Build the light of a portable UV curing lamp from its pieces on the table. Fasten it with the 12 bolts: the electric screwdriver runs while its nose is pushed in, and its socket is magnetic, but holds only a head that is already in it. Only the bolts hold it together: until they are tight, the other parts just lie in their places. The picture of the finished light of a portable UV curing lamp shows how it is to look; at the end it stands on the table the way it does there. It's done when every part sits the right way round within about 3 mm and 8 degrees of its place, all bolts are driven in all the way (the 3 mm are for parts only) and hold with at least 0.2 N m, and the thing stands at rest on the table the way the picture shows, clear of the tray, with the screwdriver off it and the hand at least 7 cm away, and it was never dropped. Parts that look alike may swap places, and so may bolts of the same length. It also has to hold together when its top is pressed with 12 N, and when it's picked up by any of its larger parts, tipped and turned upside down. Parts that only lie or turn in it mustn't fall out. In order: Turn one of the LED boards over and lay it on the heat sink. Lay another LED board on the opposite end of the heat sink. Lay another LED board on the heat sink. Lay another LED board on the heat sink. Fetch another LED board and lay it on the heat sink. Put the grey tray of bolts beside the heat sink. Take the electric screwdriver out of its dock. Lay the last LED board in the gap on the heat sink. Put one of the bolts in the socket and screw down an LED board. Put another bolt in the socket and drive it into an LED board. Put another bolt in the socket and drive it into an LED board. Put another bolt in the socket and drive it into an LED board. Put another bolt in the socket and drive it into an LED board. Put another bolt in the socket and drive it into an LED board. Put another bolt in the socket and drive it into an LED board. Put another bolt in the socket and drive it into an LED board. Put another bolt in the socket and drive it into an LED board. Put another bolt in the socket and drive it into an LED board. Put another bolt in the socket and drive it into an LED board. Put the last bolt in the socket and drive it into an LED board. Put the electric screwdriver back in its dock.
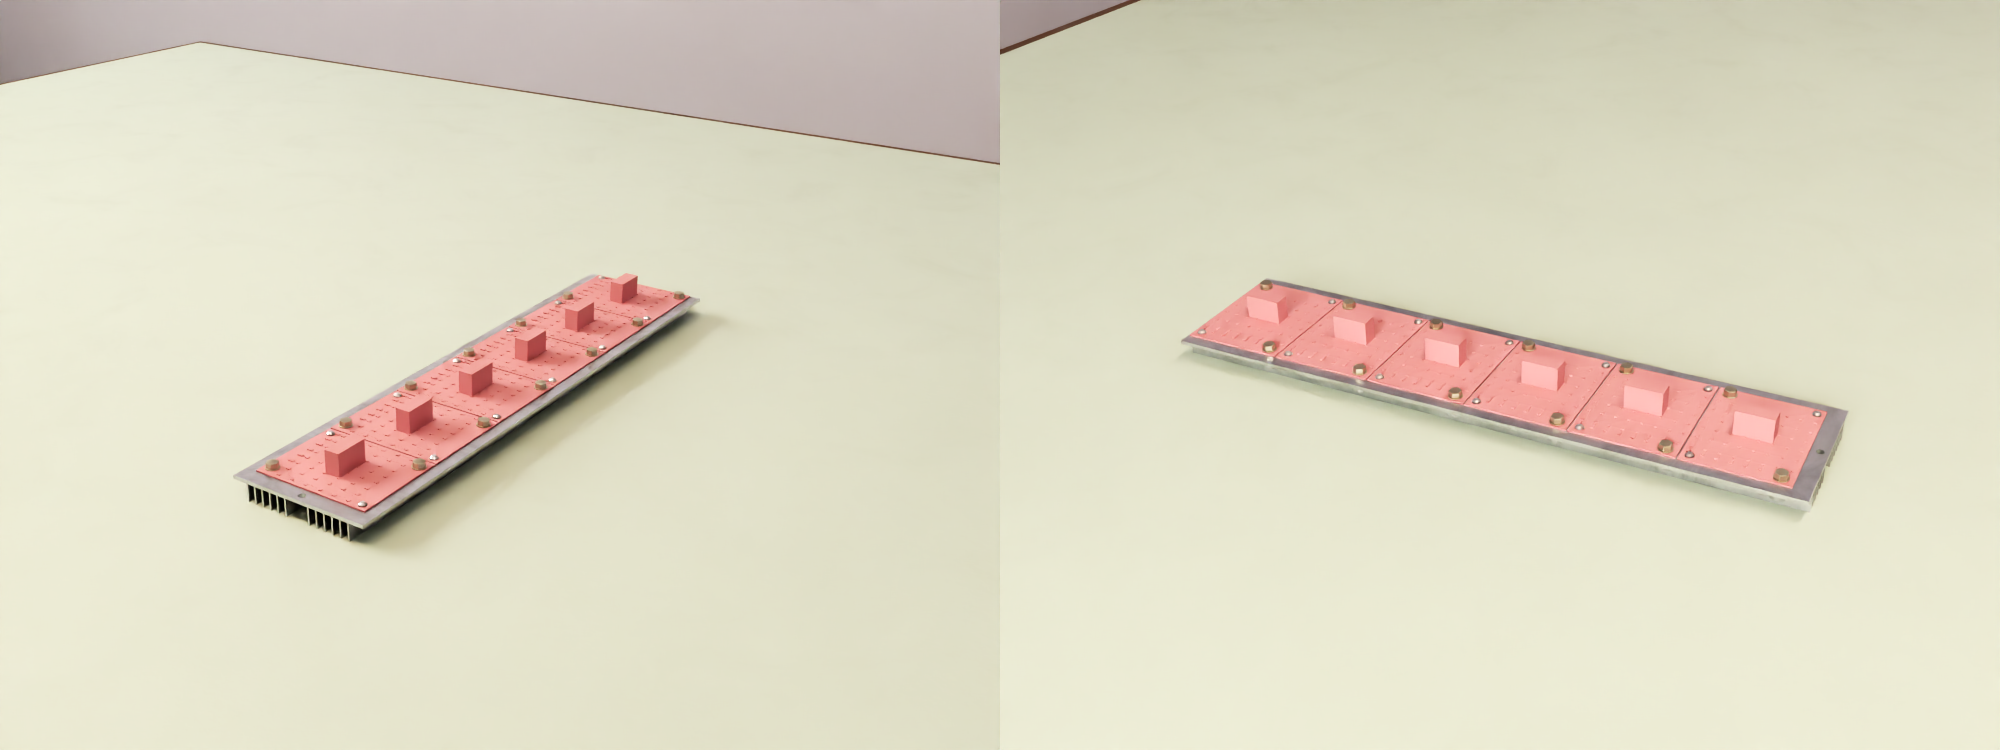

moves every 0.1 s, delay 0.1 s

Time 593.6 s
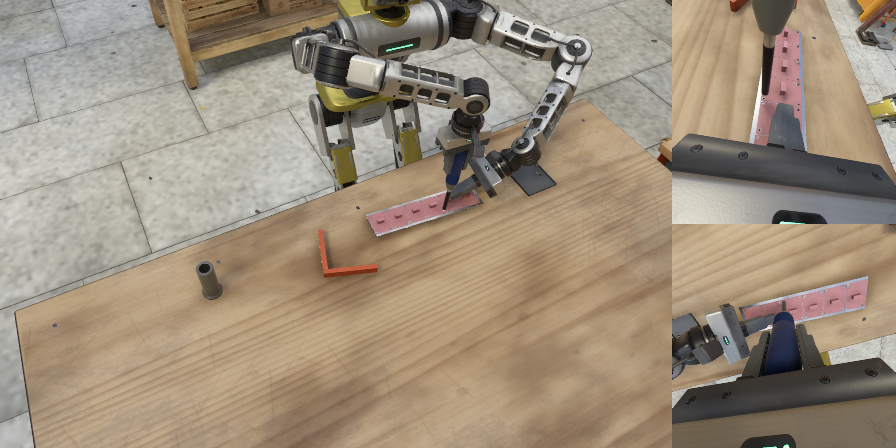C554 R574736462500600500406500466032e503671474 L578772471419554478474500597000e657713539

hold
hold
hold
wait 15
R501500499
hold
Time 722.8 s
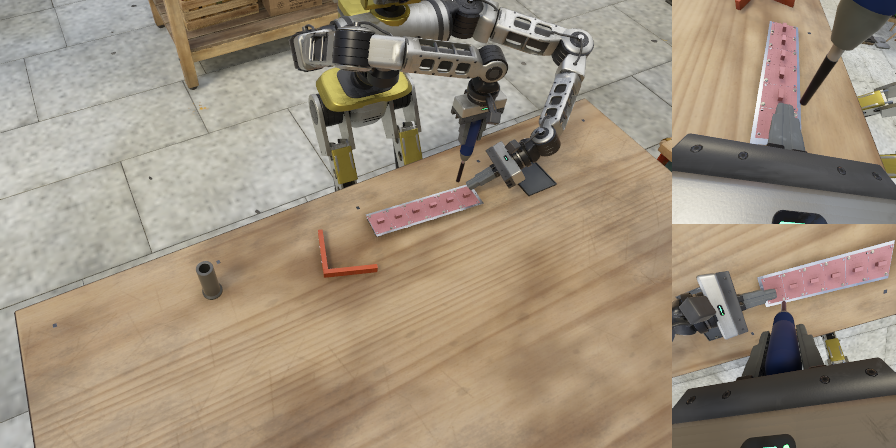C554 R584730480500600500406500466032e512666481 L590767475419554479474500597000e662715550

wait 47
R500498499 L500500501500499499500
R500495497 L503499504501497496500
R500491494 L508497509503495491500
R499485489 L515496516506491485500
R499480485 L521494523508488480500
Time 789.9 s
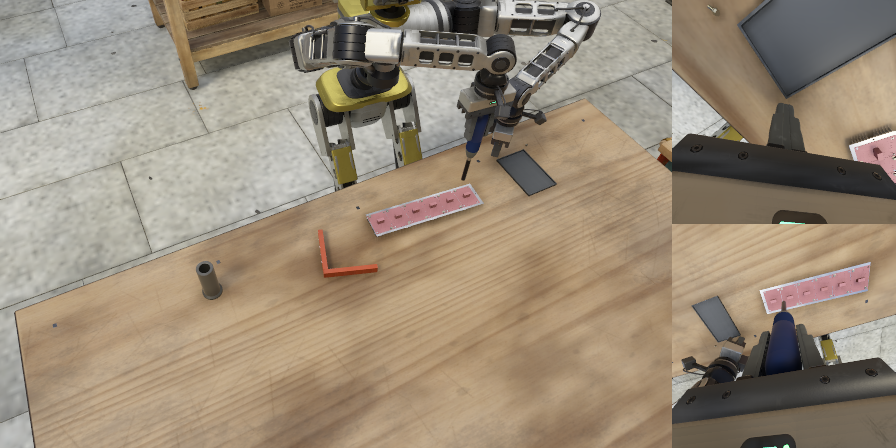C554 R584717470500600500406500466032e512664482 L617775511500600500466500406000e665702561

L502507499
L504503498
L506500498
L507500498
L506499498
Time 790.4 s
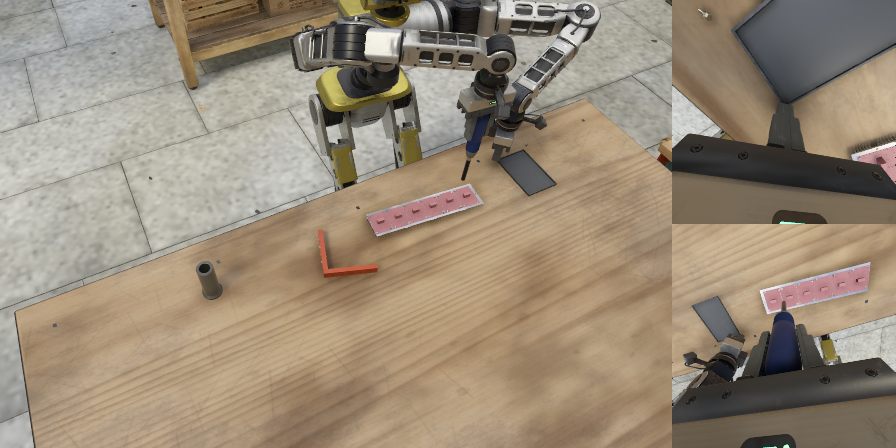C554 R584717470500600500406500466032e512664482 L618778510500600500466500406000e665702561

L506499498
L502495500500500500514
L496490501500500500508
L493488502
L493489503500500500496
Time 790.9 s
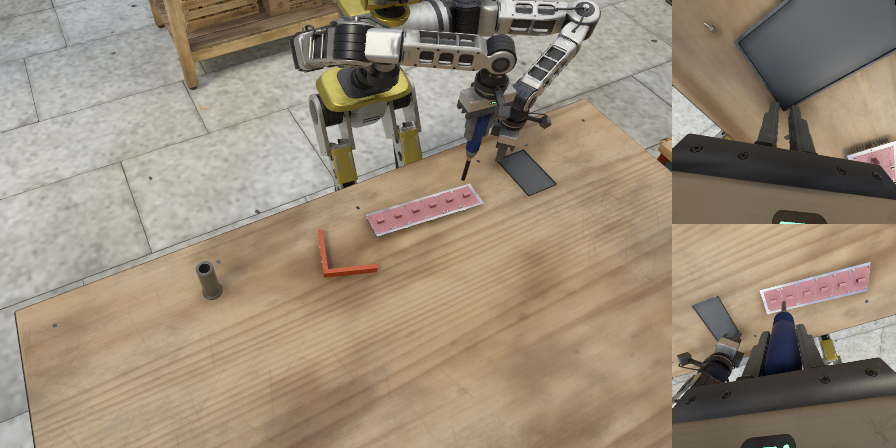C554 R584717470500600500406500466032e512664482 L620776510500600500466500406014e665702563

L495493503
L498497502
L500499501500500500505
L500500500
hold
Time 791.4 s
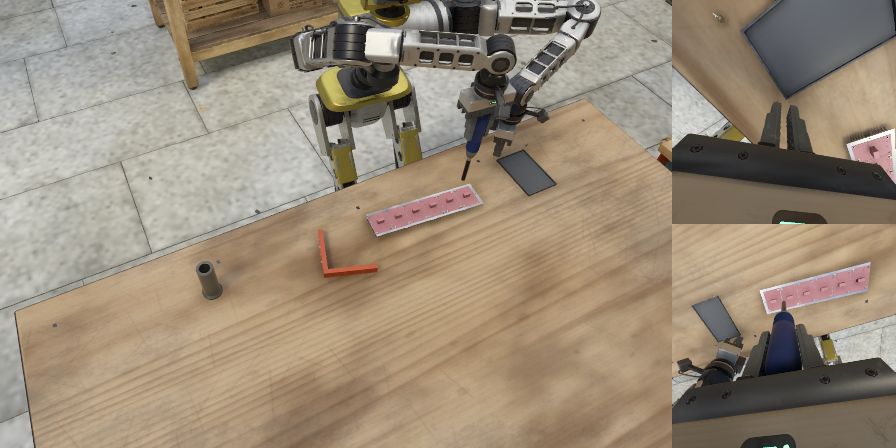C554 R584717470500600500406500466032e512664482 L618773511500600500466500406009e665701563

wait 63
L500499500
L500496500
L501493499500500500503
L502488499500501500500
L503483498500503500521
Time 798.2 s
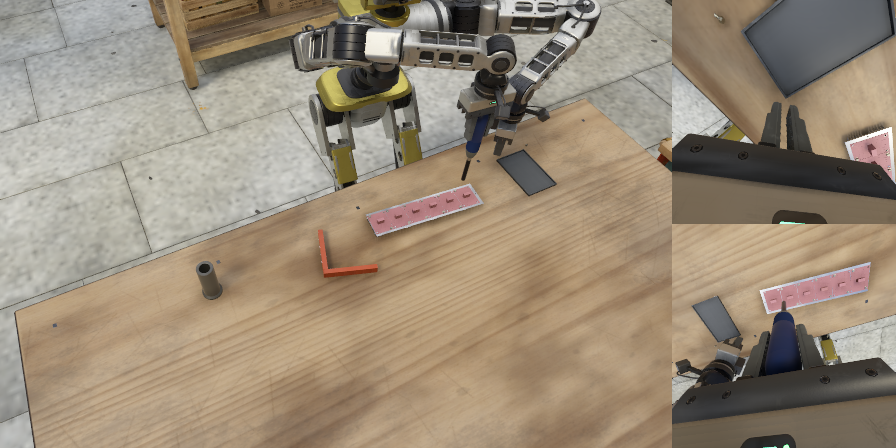C554 R584717470500600500406500466032e512664482 L618771511500600500466500406012e665700563

L508479494500510500500
L515477490501517500537
L524477486501527500500e499492505
L531480482500534500536
L531486482500535500500
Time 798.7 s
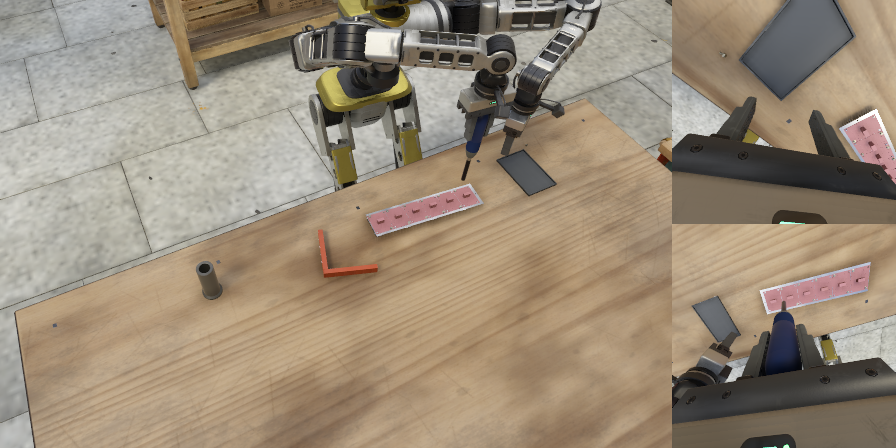C554 R584717470500600500406500466032e512664482 L624760506500600500443500418070e665697565

L528492484500532500511
L520500488500524500500
L514505493500516500500
L507507497499508499500
L502506499
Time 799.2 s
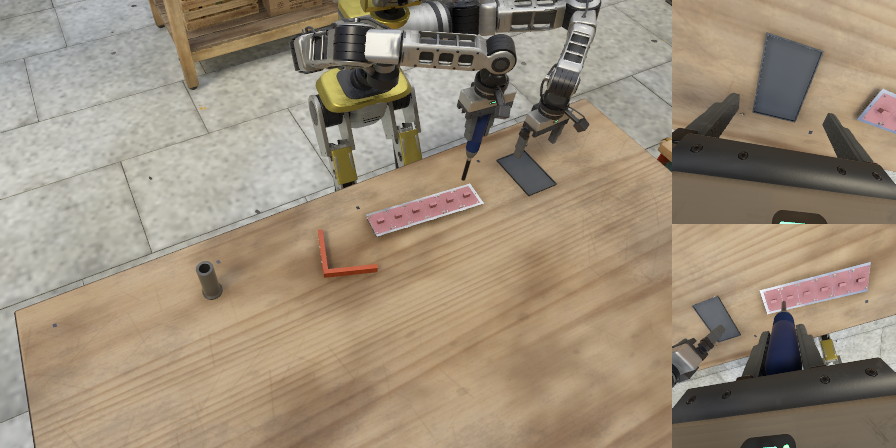C554 R584717470500600500406500466032e513665483 L637757499499600501410500456110e665698565

L500504500500500500500
hold
hold
hold
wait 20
L497501501500498500488
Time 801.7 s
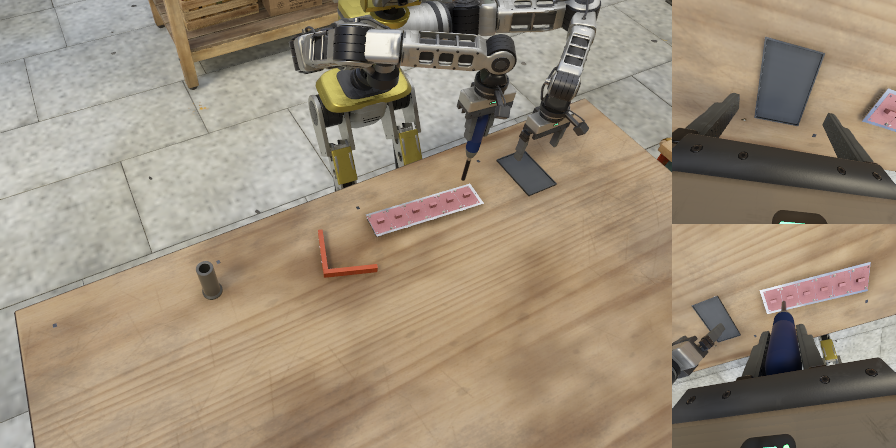C554 R584717470500600500406500466032e513665482 L638759499500600500410500457110e665698565

L492503503500493500500
L485508508500485500469
L478514513500477500500
L471518517500470500460
L466521520500465500460
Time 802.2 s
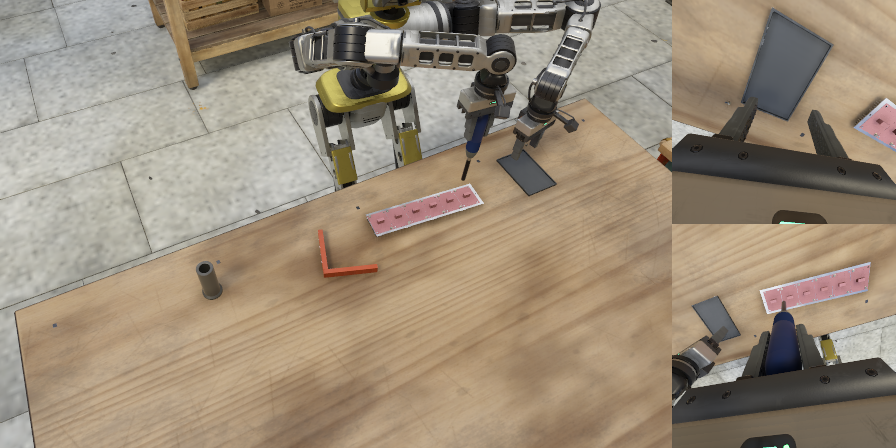C554 R584717470500600500406500466032e513665482 L630763503500600500424500435052e665699565

L468521519500466500471
L475519515500472500500
L483515510500481500495e499501493
L491510506500489500500
L496504502
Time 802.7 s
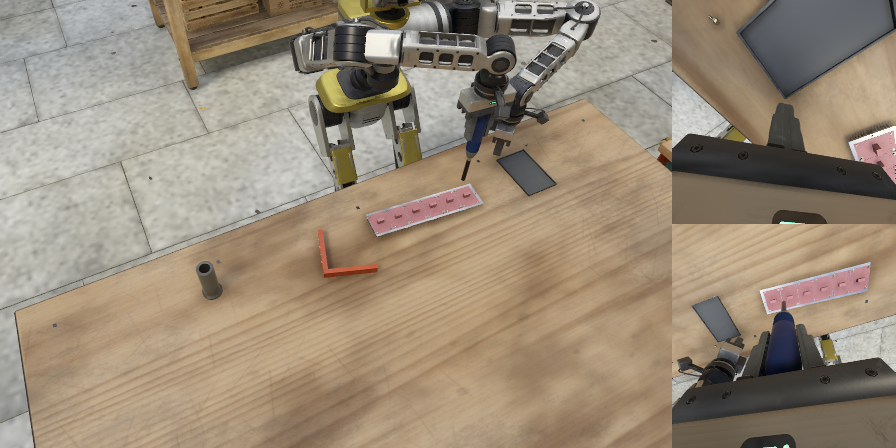C554 R584717470500600500406500466032e513665483 L617773511500600500464500407000e665702562

L498502501500499501500
hold
hold
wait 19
L501503499
L501506499
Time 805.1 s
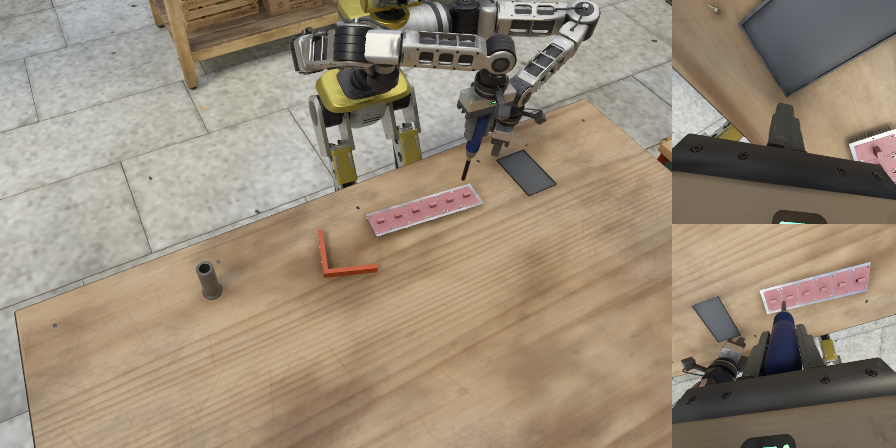C554 R584717470500600500406500466032e513665483 L616774511500600500466500406000e665702562

L501508499
L502508499
L504506499
L506502498
L506500498
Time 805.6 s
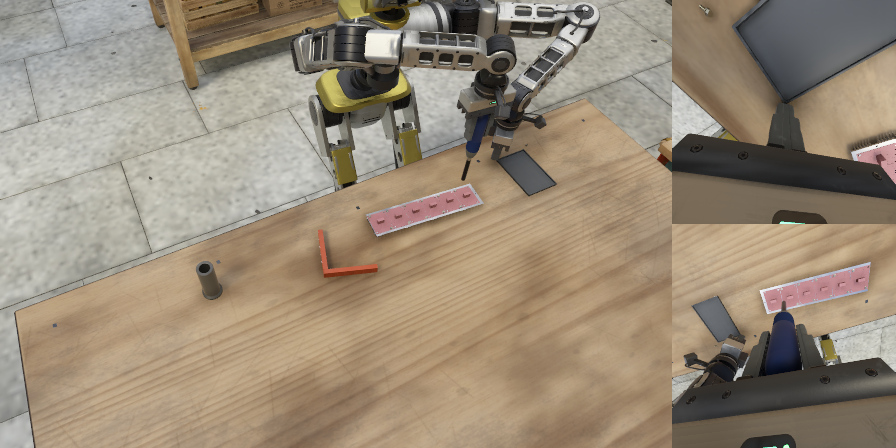C554 R584717470500600500406500466032e513665483 L618778511500600500466500406000e665703562

L506500498
L506499498
L505498498500500500514
L500494500500500500508
L494489502500500500497
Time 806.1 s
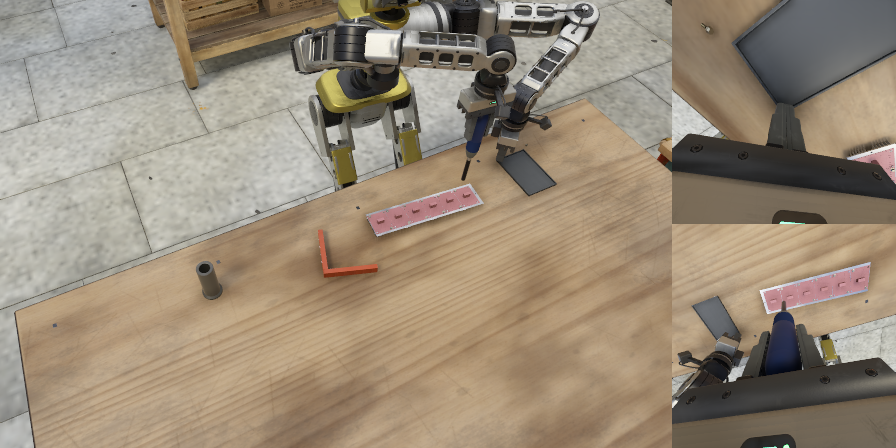C554 R584717470500600500406500466032e513665483 L621777509500600500466500406012e665703563

L492488503
L494490501
L496494501
hold
hold
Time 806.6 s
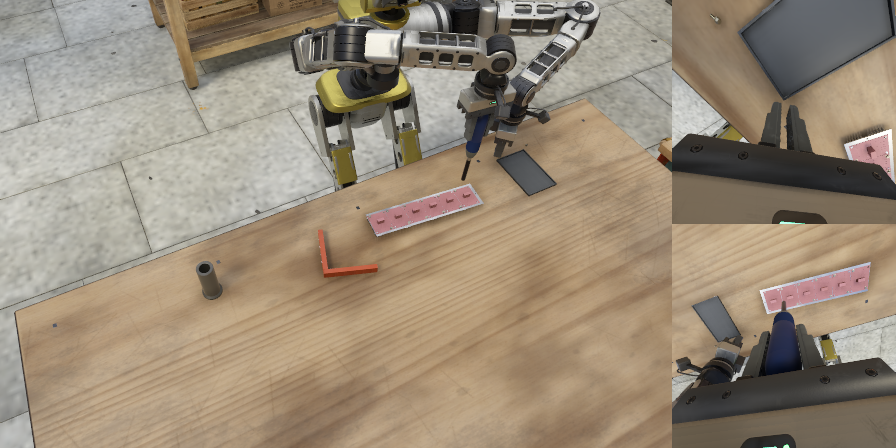C554 R584717470500600500406500466032e513665483 L618772510500600500466500406009e665702563

hold
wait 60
L500497500
L500494500500500500503
L501488500500501500500
L501483499500502500522
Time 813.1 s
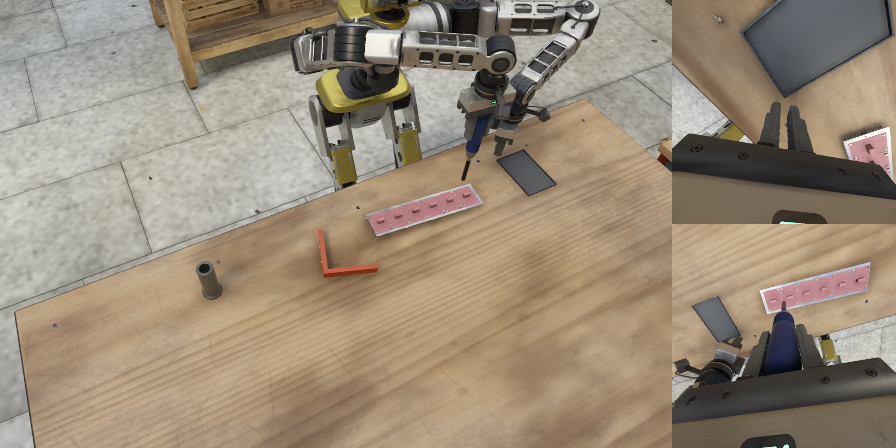C554 R584717470500600500406500466032e513665483 L618771510500600500466500406012e665702563

L507479496500508500500
L514477493500516500537
L523478488500525500500e500492506
L529480484500533500536
L531486482500535500500
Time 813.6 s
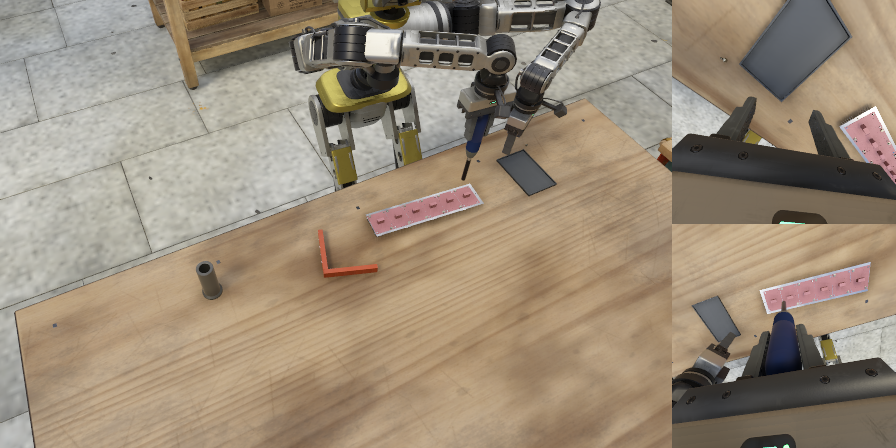C554 R584717470500600500406500466032e513665483 L625759506499600500440500420085e665698566

L530492484500533499511
L523498488500526499500
L515503492500517500500
L508506495500509500500
L503507497
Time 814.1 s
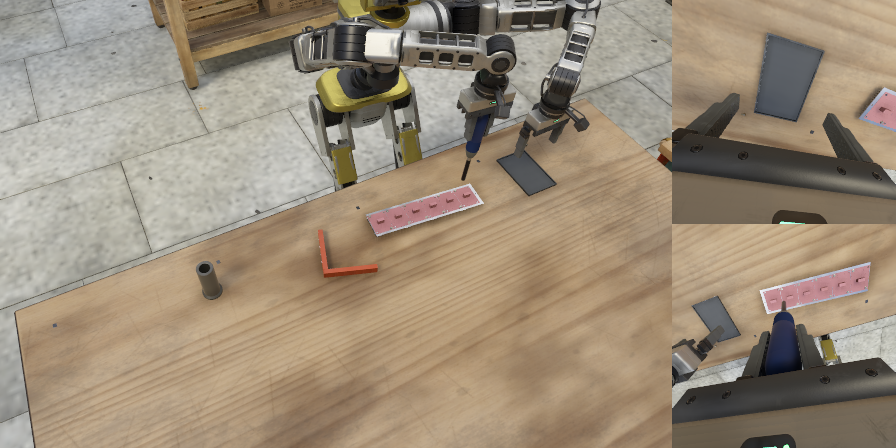C554 R584717470500600500406500466032e512664482 L638757499499600501410499456110e665698566

L500505499
hold
hold
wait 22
L500501502500502500488
L501503507500507500500
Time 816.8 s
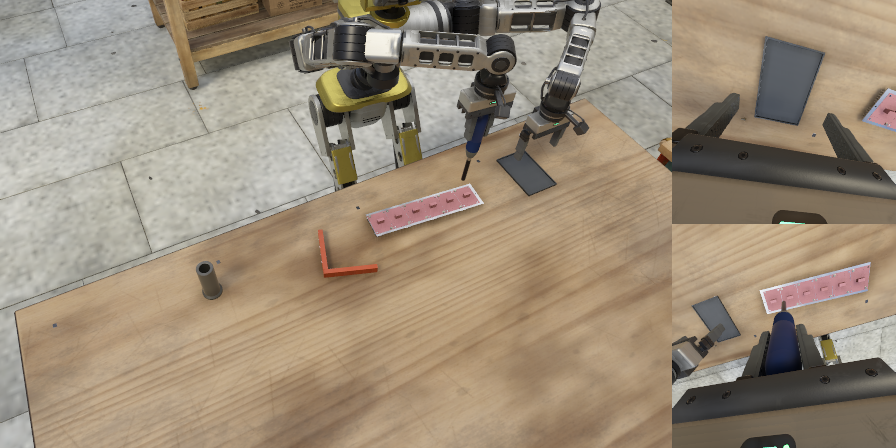C554 R584717470500600500406500466032e513664482 L638759499500600500410500457110e665699565

L502507514500513500460
L503512524500521500469
L504517532500529500460
L505521537500534500460
L505522536500534500471
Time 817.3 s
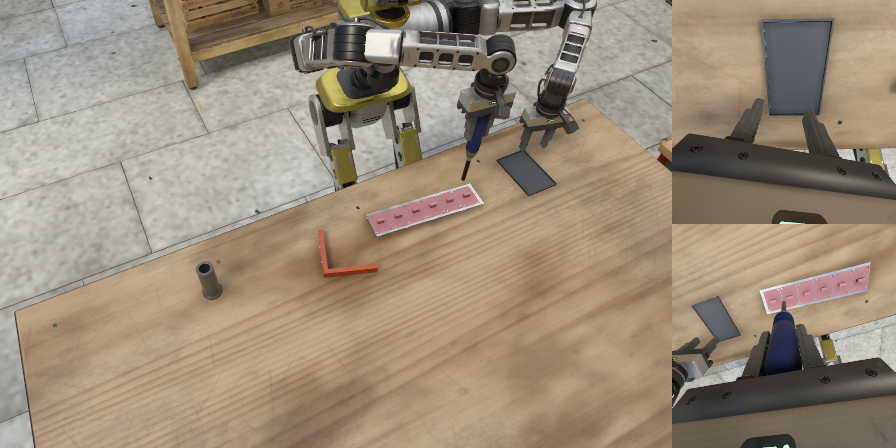C554 R584717470500600500406500466032e512664482 L639764509500600500401500487036e666703575

L504520531500529500500
L503515522500521500495
L501510512500512500500
L500507505500506500500
L500503502
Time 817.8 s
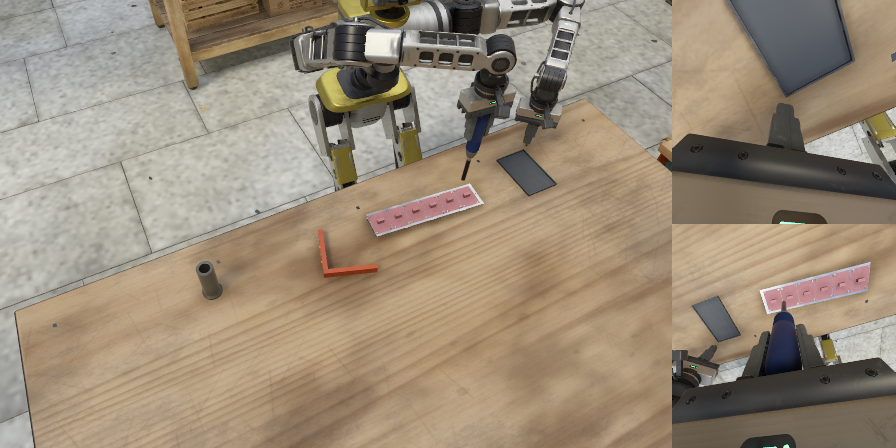C554 R584717470500600500406500466032e512664482 L641773522500600500405500532000e665708590

hold
L500500500
hold
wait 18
L500502500
L499505499
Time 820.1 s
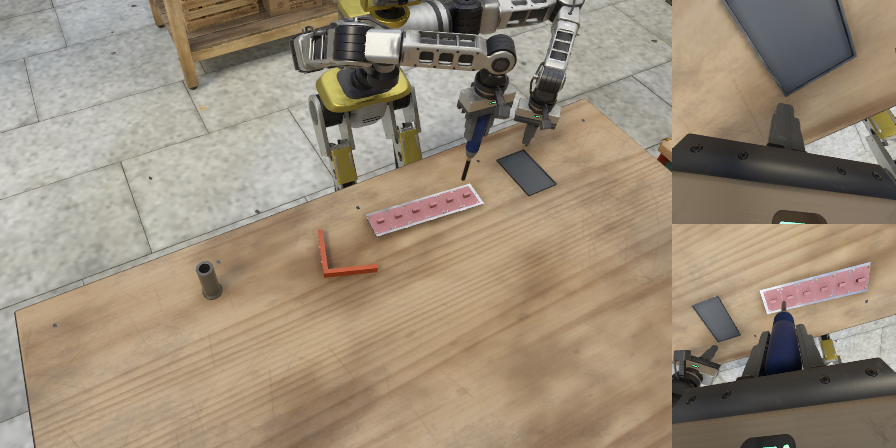C554 R584717470500600500406500466032e513664482 L641774523500600500406500534000e665708590

L499508497
L498509497
L498507496
L498503495
L498501493
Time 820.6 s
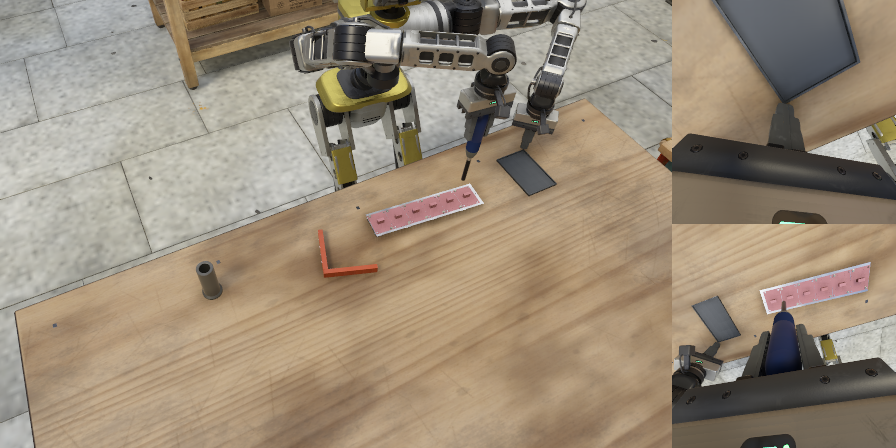C554 R584717470500600500406500466032e513664482 L640778522500600500406500534000e665708588

L498500493
L498499494
L498499495
L499496498500500500514
L501490503500500500508
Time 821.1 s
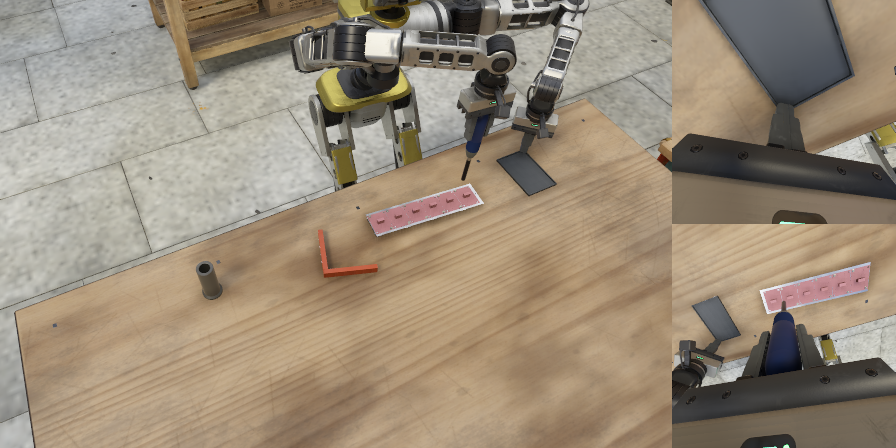C554 R584717470500600500406500466032e513664482 L639778518500600500406500534000e666707584

L502487506500500500497
L502489506
L501493504
hold
L500499501
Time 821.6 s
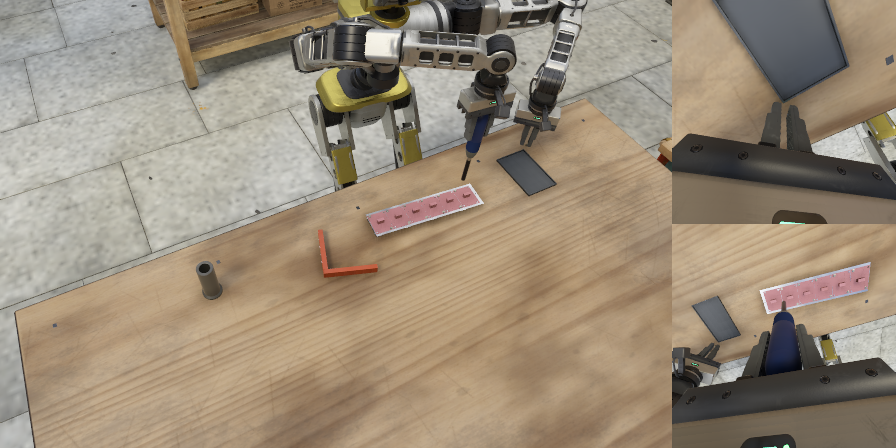C554 R584717470500600500406500466032e513664482 L640773520500600500406500534009e665707587

hold
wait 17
L500497500
L500493501500500500503
L500487500500499500500
L500482497500497500520
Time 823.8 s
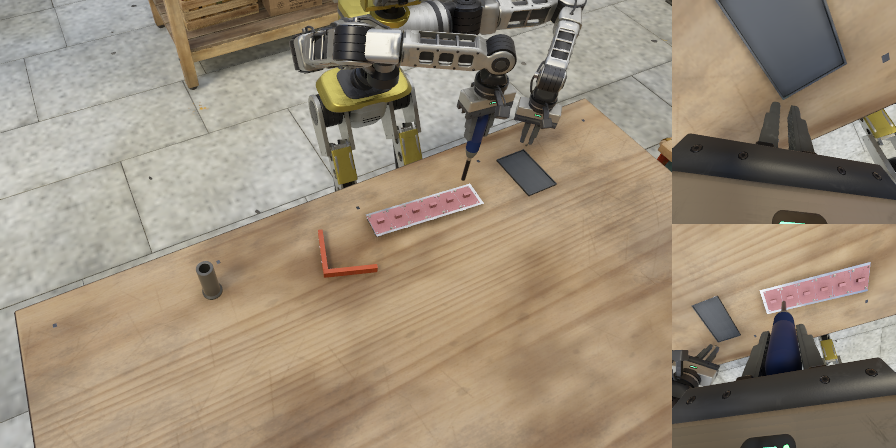C554 R584717470500600500406500466032e513664482 L640770521500600500406500534012e665707588

L499478490500490500500
L498477482500482500538e502489481
L498478473500473500500
L497481467500466500537
L497487466500465500500e499486465
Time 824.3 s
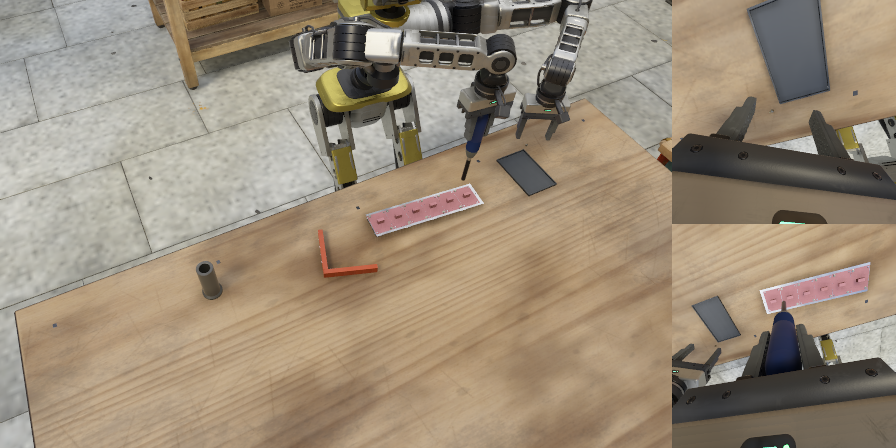C554 R584717470500600500406500466032e513664482 L639759511500600500400500502085e666703580

L497491469500468500511
L498497477500476500500
L498504485500485500500
L499508493500493500500
L500507498
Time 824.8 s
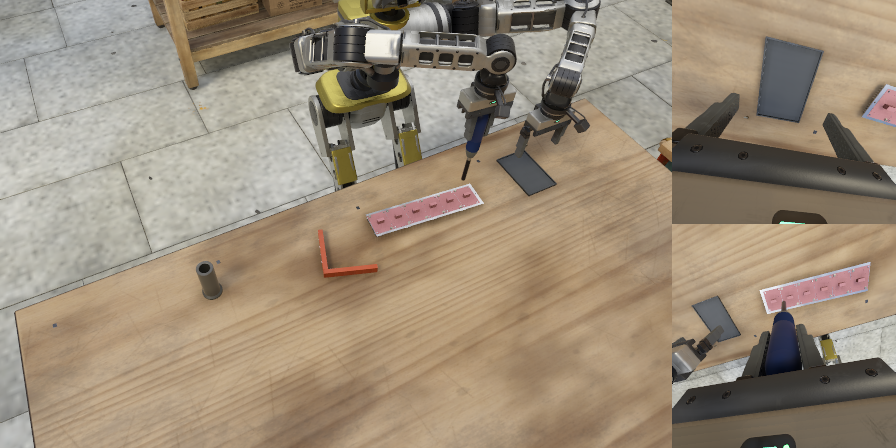C554 R584717470500600500406500466032e513665483 L638757499500600501409500458110e665698566

L500504500
hold
hold
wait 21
L498502501500498500488
L494504504500493500500
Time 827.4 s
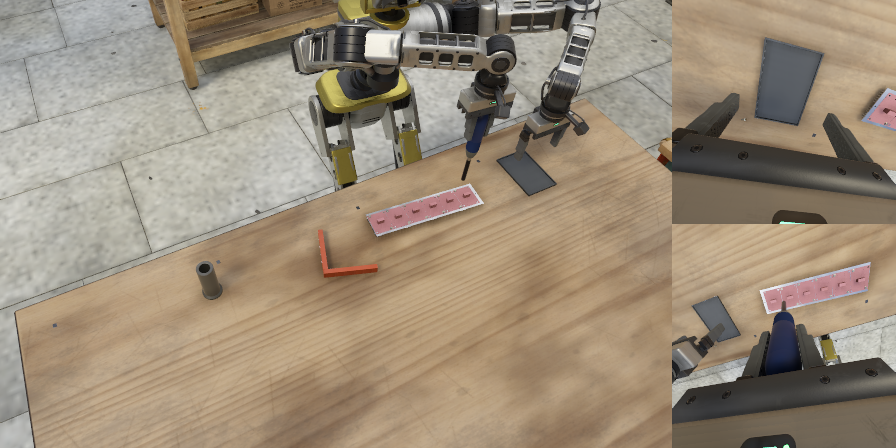C554 R584717470500600500406500466032e513665483 L638759498500600500409500458110e665698565

L487508508500486500465
L478512512500478500500
L472517516500470500460
L468521519500465500460
L469522519500466500471e500503495
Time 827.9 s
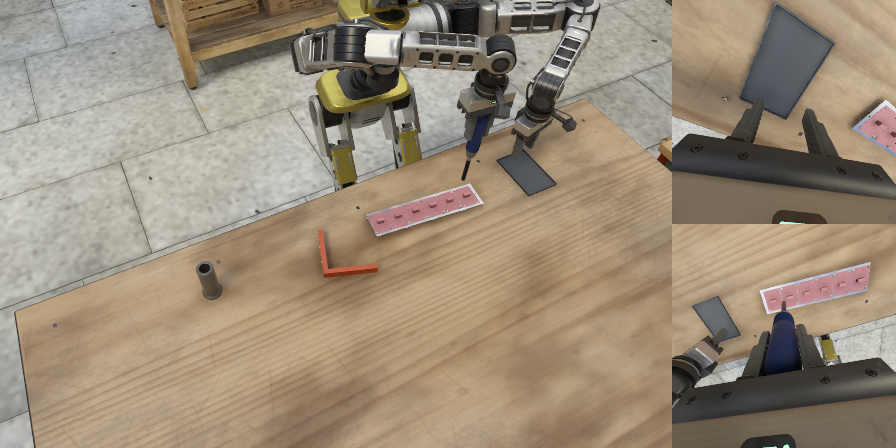C554 R584717470500600500406500466032e513665483 L629764504500600500428500431036e665700565

L473519515500472500500
L481515511500480500495
L490511506500488500500
L496506502
L498502500500498500500
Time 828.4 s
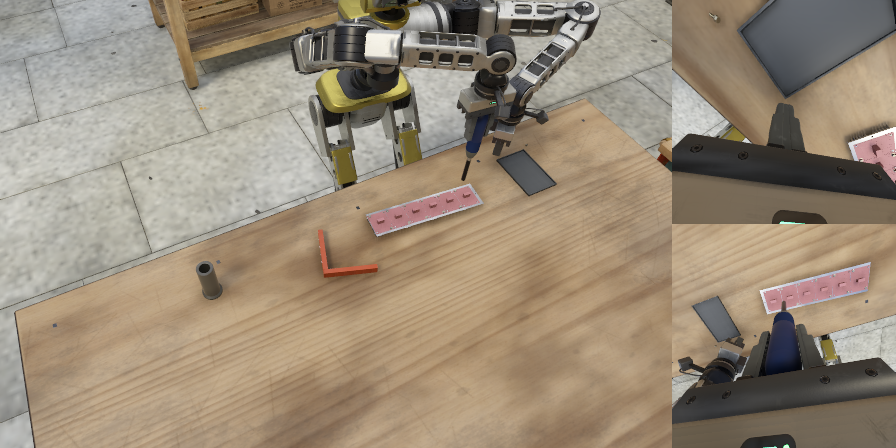C554 R584717470500600500406500466032e513665483 L617773511500600500465500406000e665702562

hold
L500500500
hold
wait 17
L500502500
L500506501
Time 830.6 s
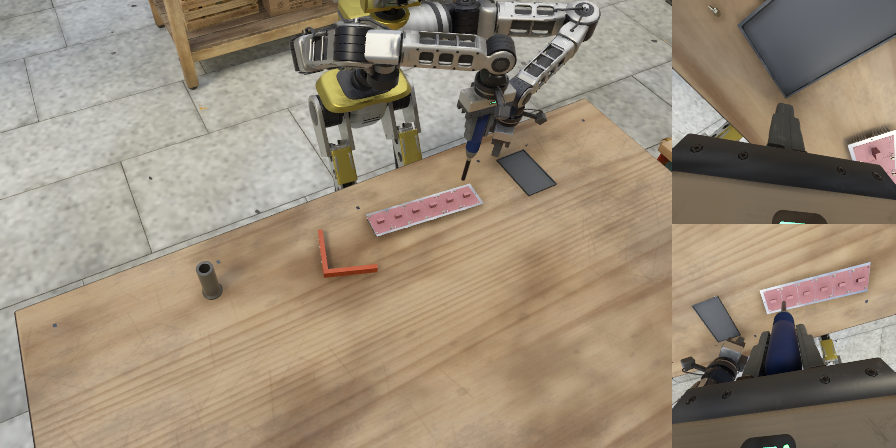C554 R584717470500600500406500466032e513665483 L617774511500600500467500406000e665702562

L500509501
L501509500
L503506499
L505503499
L506501498
